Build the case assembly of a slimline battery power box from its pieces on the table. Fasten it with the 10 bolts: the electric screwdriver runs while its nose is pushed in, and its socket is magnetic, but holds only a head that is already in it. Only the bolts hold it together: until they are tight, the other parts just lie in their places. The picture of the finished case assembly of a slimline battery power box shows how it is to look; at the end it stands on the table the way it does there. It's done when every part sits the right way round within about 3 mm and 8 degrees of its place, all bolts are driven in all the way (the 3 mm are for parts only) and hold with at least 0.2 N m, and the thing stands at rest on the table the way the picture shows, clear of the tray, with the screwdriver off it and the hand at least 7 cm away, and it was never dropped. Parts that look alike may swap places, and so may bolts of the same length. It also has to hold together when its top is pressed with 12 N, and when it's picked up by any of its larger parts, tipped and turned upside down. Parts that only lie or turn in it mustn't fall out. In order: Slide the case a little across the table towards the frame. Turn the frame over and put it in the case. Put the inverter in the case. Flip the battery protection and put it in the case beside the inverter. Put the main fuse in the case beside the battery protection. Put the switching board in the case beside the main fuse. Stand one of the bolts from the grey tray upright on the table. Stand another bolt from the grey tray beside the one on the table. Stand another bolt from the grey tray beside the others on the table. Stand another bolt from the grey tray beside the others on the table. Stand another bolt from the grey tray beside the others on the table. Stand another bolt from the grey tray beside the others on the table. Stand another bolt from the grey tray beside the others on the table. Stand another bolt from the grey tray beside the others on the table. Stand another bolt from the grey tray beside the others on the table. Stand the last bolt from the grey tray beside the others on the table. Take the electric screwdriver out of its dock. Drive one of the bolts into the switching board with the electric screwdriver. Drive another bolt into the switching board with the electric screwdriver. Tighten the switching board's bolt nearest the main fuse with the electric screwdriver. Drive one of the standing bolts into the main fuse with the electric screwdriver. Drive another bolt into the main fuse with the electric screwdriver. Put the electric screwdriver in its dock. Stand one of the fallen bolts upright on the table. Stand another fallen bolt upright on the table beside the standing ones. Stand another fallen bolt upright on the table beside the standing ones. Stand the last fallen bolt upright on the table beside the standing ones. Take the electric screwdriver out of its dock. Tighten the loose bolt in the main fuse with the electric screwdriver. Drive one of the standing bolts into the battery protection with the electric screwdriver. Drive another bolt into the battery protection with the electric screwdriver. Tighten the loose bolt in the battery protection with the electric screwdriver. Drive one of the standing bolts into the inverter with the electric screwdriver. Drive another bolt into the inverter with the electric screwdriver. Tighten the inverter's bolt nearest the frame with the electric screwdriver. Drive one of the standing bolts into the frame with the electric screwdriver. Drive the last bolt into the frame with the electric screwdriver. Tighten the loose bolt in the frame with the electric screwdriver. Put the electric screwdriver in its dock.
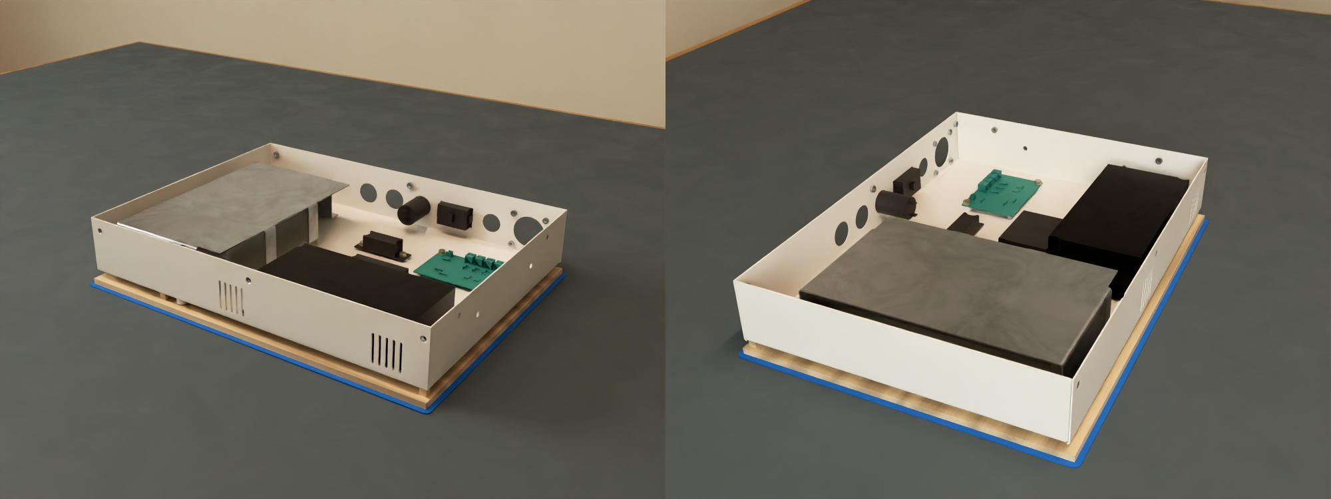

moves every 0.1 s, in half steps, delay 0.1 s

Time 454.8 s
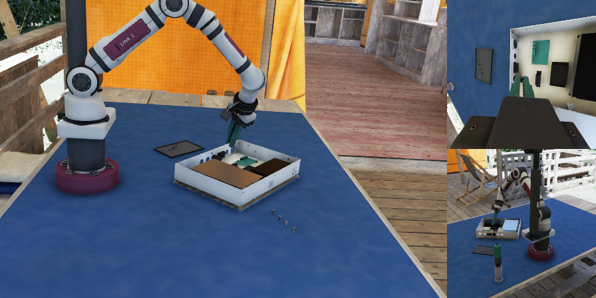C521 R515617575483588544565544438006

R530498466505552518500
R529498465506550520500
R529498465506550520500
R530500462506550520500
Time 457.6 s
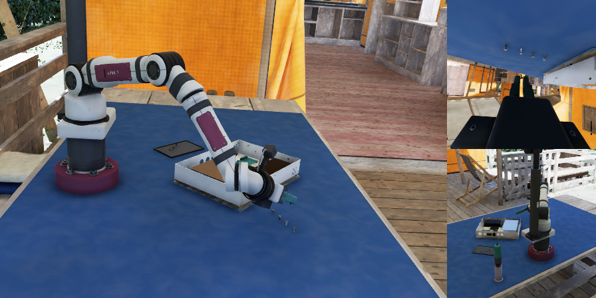C521 R552624501561548563428500570006

R523538432531536511500
R522542450522526507500
R518540470511516503500
R510530486
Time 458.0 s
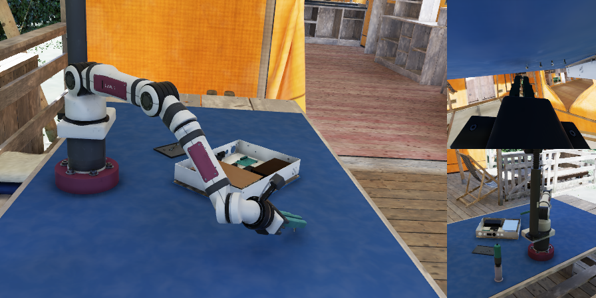C521 R557632486572540556449476583006

R503518494
hold
R500504500500502500500
hold
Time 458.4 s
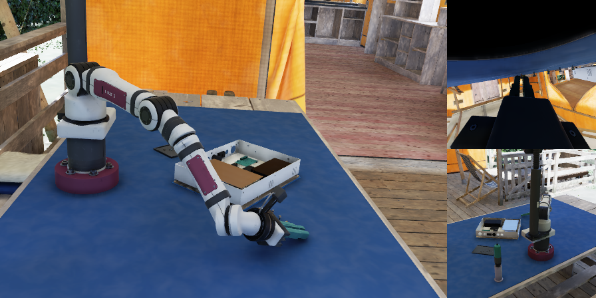C521 R558635485574540555451475584006

hold
hold
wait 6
R500504500496498500500
R500506500495498498500
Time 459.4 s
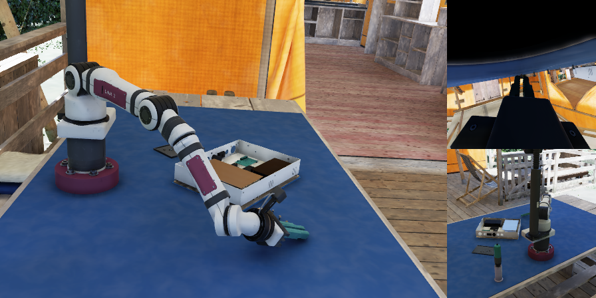C521 R558635485574539554452475584006

hold
hold
hold
R501506502498500501505
hold
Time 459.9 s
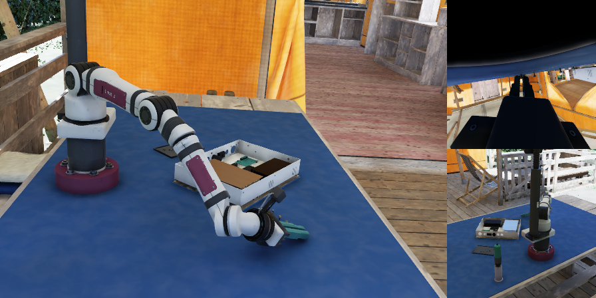C521 R558635485574539554451477584006

hold
hold
hold
hold
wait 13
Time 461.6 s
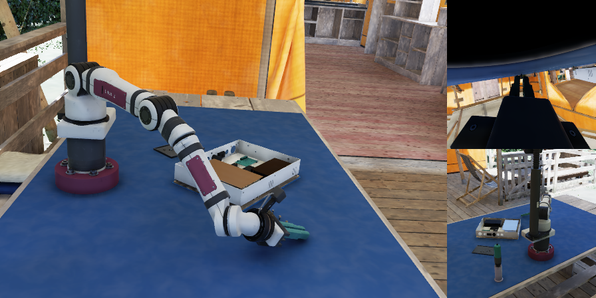C521 R558635485574539554451477584006

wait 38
R499506503498500501514
R499506503499500503505
hold
R499504503498498501500
R499504503
